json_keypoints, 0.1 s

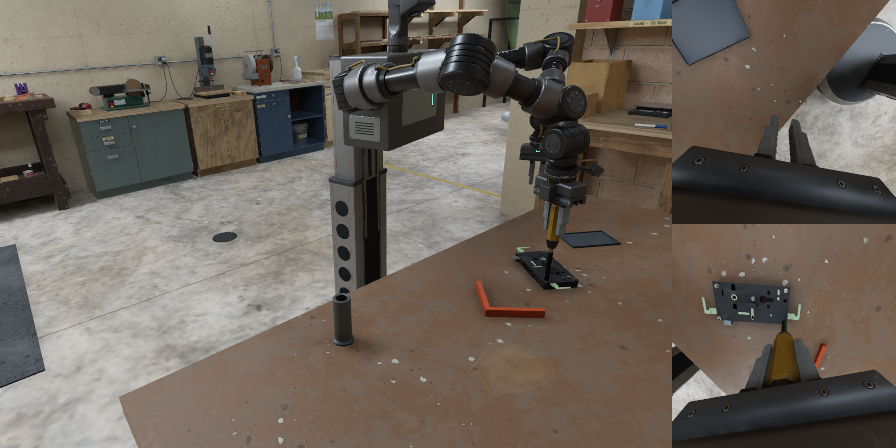R 617 -196 173, 2 3 -100, 86 -50 0, 28. L 440 241 140, 0 0 -100, -99 -17 0, 16. Base. Camera 857 -1283 624, -60 70 -39, 77 63 -5
{"right": {"points": [614.9, -199.0, 292.6, 596.2, -183.5, 172.7, 637.5, -207.7, 172.7]}, "left": {"points": [440.3, 240.3, 260.3, 422.7, 237.8, 140.3, 457.9, 243.9, 140.3]}, "base": [0.0, 0.0, 0.000]}

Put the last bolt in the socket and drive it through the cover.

{"right": {"points": [614.6, -198.6, 287.4, 607.6, -190.0, 167.5, 624.8, -200.1, 167.5]}, "left": {"points": [440.1, 240.4, 260.4, 422.5, 237.9, 140.3, 457.8, 244.0, 140.4]}}
